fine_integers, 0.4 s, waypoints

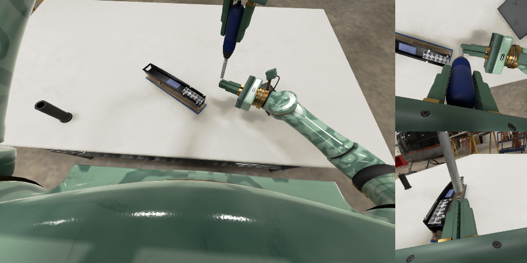R 500 -66 110, 43 90 -8, 90 -43 0, 2. L 507 -58 282, 0 0 -100, -50 -86 0, 32. Base. Camera 163 3 491, 36 2 -93, 7 -100 0
50040,-6582,11007,-16012,-10065,-14773,165,50704,-5837,28191,-30318,8172,-61,3249,0,0,0

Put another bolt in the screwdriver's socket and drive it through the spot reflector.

50034,-6551,10990,-16011,-10062,-14776,0,50491,-5651,27591,-30300,8259,3,47,0,-64,0
